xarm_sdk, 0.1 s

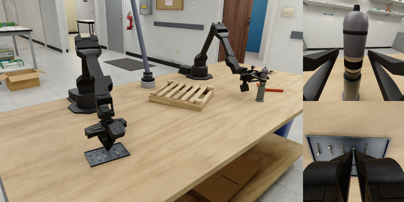R 515 -609 15, -1 1 -100, 8 100 1, 2. L 623 342 131, 98 -21 -1, -21 -98 0, 58. Camera 1199 -961 512, -71 59 -37, 64 77 0
right.set_servo_cartesian([515.3, -608.7, 15.1, 179.6, -0.6, 175.2])
right.set_gripper_position(22)
left.set_servo_cartesian([623.3, 342.0, 131.2, -170.9, -89.5, -21.2])
left.set_gripper_position(748)

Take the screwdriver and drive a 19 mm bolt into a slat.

right.set_servo_cartesian([515.2, -608.8, 15.1, 179.5, -0.6, 175.2])
right.set_gripper_position(6)
left.set_servo_cartesian([612.1, 344.7, 137.2, -73.6, -89.9, -118.5])
left.set_gripper_position(741)
